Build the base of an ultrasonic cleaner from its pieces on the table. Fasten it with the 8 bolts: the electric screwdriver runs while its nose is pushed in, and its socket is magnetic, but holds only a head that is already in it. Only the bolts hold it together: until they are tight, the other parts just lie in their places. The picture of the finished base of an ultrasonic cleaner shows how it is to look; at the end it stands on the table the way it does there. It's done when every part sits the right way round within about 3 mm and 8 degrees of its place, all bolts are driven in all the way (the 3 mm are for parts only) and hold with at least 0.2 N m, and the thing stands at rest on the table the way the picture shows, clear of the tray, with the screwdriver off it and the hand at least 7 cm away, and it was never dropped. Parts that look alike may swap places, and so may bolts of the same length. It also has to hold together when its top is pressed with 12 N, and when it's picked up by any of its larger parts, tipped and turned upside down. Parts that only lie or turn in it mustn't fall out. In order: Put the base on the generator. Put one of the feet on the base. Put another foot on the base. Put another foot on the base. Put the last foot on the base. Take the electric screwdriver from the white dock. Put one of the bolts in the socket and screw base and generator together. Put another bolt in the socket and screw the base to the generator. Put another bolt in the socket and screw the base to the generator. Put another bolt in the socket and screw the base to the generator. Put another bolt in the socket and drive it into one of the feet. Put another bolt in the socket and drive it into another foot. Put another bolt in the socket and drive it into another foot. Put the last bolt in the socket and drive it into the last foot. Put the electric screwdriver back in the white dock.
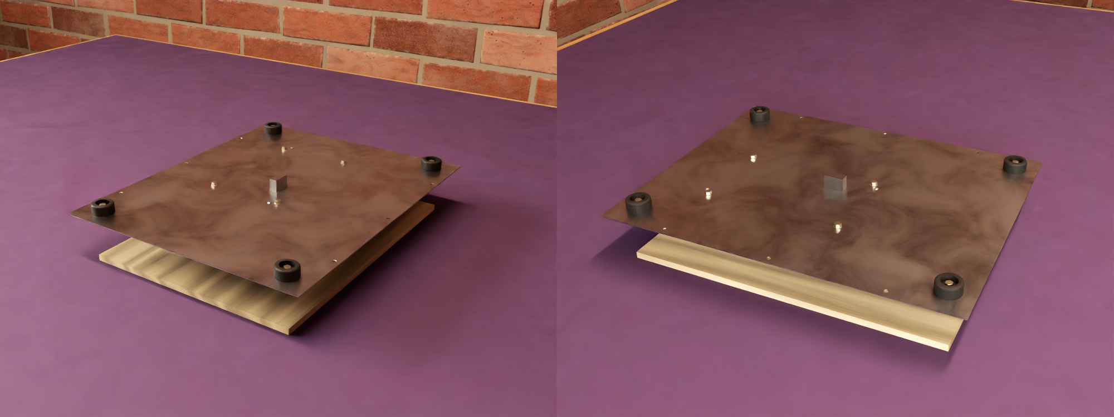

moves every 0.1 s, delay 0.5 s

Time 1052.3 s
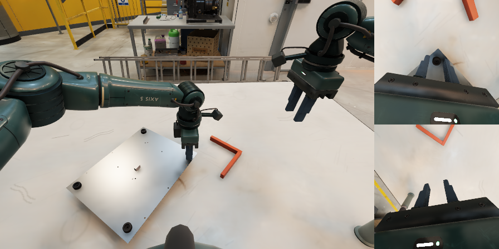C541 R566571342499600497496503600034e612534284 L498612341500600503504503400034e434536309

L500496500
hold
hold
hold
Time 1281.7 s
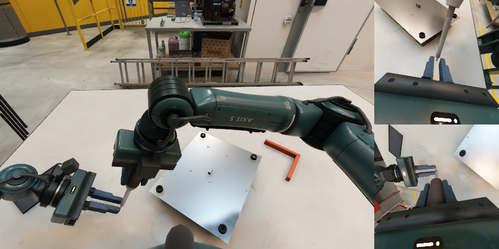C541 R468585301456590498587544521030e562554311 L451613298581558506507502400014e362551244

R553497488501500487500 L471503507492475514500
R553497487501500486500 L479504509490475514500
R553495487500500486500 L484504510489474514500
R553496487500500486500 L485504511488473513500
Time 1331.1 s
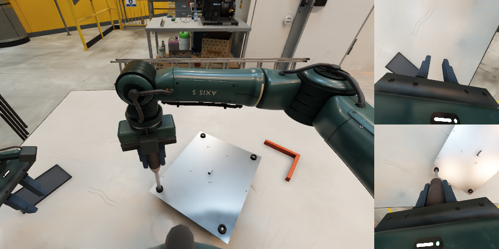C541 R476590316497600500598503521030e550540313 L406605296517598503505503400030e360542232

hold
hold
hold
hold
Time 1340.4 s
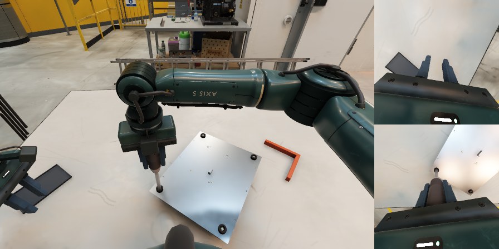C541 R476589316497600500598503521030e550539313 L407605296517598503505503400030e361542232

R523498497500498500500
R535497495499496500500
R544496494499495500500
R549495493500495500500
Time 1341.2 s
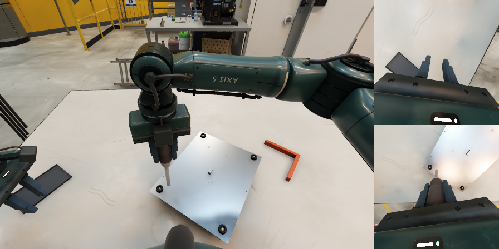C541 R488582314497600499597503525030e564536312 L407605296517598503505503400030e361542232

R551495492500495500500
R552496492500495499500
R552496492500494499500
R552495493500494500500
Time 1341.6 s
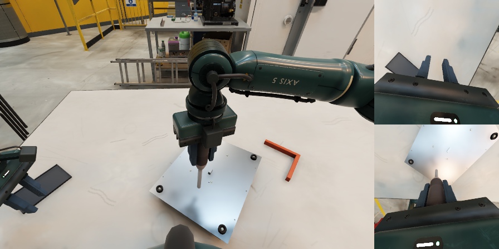C541 R510580311497600500594503533030e586537305 L407605296518598503505503400030e360542232

R552494493499495500500
R552494493499495499500
R551495494500494499500
R551496493500494499500
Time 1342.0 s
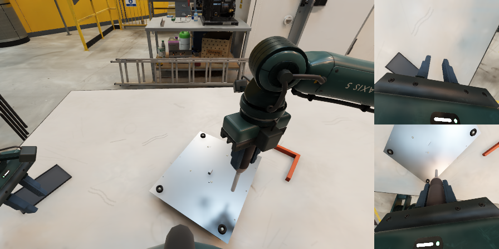C541 R532578308498600499592503540030e606538291 L406605296518598503505503400030e360542232

R551496492500495500500
R552496492500495500500
R551495493500495499500
R551495493500495499500
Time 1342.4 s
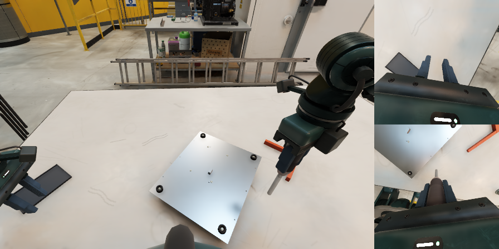C541 R555576305498600499588503548030e621540271 L406605296517598503505503400030e360542232

R550495493500494500500e504504460
R550495493500494500500
R551494493500495499500
R551494493500495499500e499502473
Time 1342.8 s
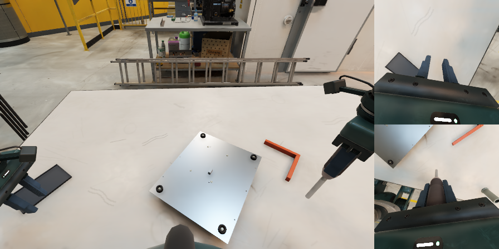C541 R577575302498600499584503555030e629540249 L406605296517598503505503400030e360542232

R551495492500494499500 Le500499501
R551495493500494500500e498503482
R551495493500495500500 Le500498501
R551496493500495499500e499502491
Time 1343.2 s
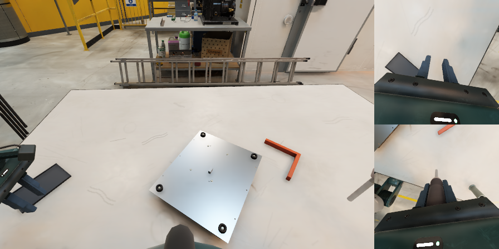C541 R599571299497600498579503561030e630539232 L407603296517598503505503400030e360541232

R551495493500494499500e499496493
R551496493500494500500e499491496
R552495493500494499500e499484498 L500500501e500499501
R551495493500495499500
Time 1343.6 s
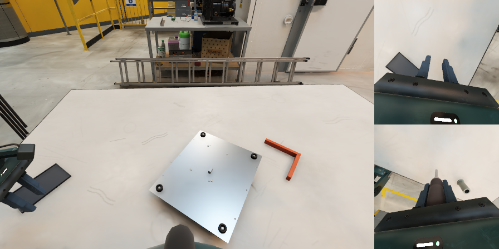C541 R621569296497600498574503568030e629539224 L406602296517598503505503400030e360541232

R550495494500495499500
R548496494500495499500
R534502496500496499500
R515508500
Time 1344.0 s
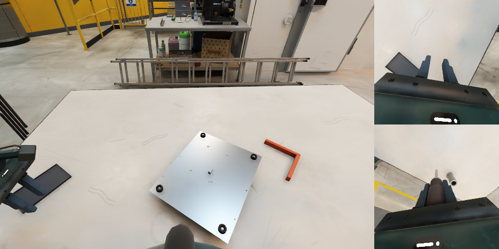C541 R643569292497600498568503573030e629537221 L406605296517598503505503400030e360542232

R504507501
hold
hold
hold
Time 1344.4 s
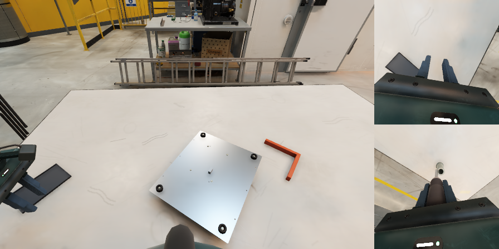C541 R664567289498600498563503578030e629536225 L407604296517598503505503400030e360542232

R499499501
hold
hold
hold
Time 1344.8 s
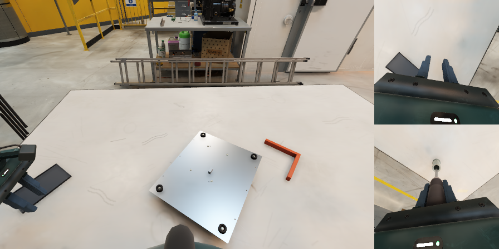C541 R666569289499600498562502579030e629536225 L407604296517598503505503400030e360542232

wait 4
R500500500
R500504500
R500509500
R500515500
R500521500
R500526501
R500528501
R500530500
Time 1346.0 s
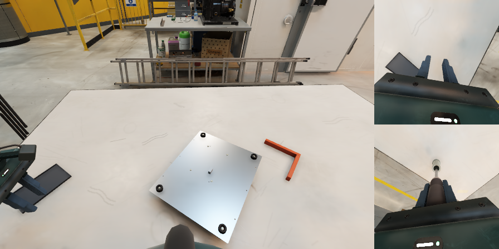C541 R666571289499600498562503579030e629536225 L407604296517598503505503400030e360542232

R500530500
R500529499
R500526500
R500521500
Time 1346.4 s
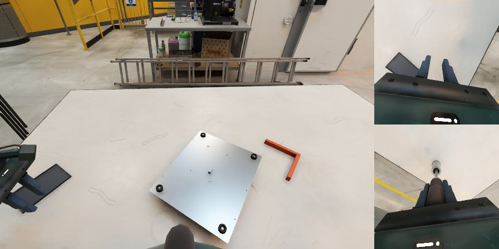C541 R666582290499600498562503579030e629535223 L407604296517598503505503400030e360542232

R500516500
R500511499
R500506500
R500502500
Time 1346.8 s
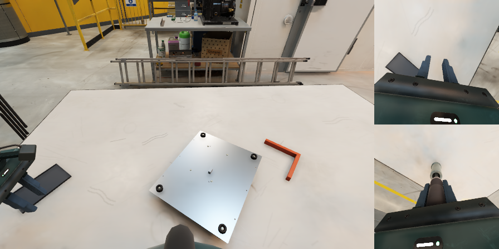C541 R667595289499600498562503579030e629535223 L407604296517598503505503400030e360542232

hold
hold
hold
hold
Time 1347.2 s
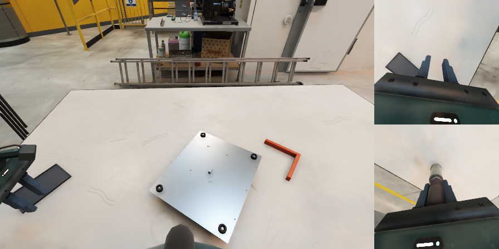C541 R666601289499600498562503579030e629535224 L407604296517598503505503400030e360542232

hold
R500501500500500500530
hold
hold
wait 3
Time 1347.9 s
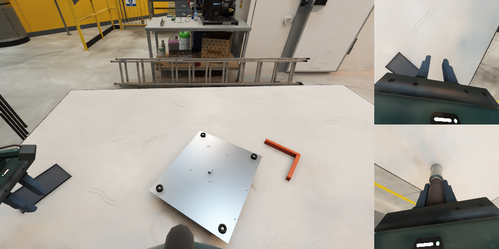C541 R667601289499600498562503579037e629535224 L407604296517598503505503400030e361542232

hold
hold
hold
hold
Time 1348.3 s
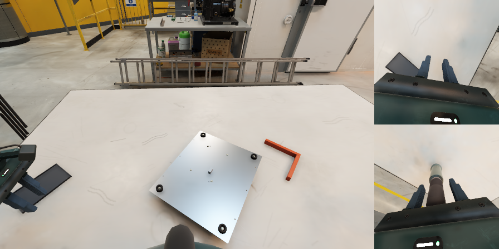C541 R666601289498600498562503579060e629535224 L407604296517598503505503400030e360542232

R500497500
R500491500
R500482501
R501471501
R501463500
R500460499
R500464500e500503502
R500475500
R500487500
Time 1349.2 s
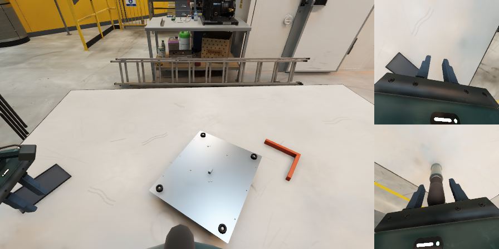C541 R666596290498600498562503579060e629535223 L407604296517598503505503400030e360542232

R500495500
hold
hold
hold
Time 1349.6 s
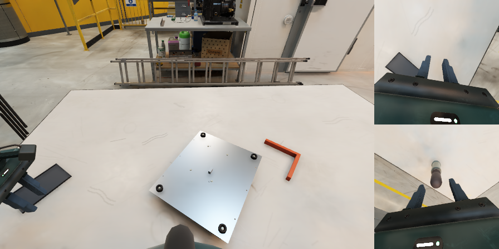C541 R667579289499600498562502579060e629534224 L407603296517598503505503400030e361542232

hold
hold
hold
hold
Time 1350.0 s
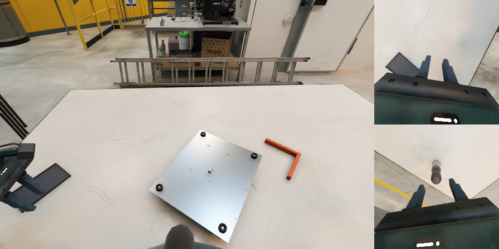C541 R667577289499600498562503579060e629534224 L407603296517598503505503400030e360542232

hold
hold
hold
hold
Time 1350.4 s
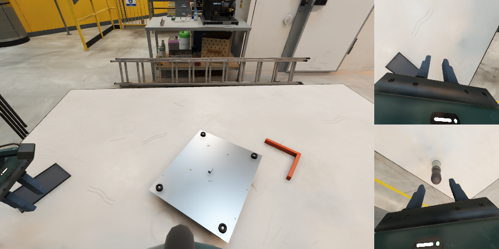C541 R667577289498600498562503579060e629534224 L407603296517598503505503400030e360542232

hold
hold
hold
hold
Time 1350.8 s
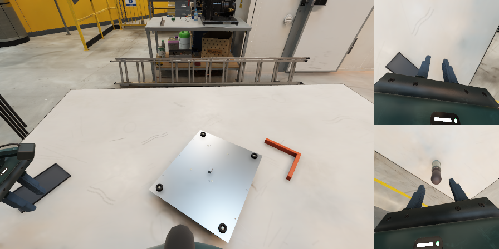C541 R667577289498600498562503579060e629534224 L407603296517598503505503400030e360542232

done
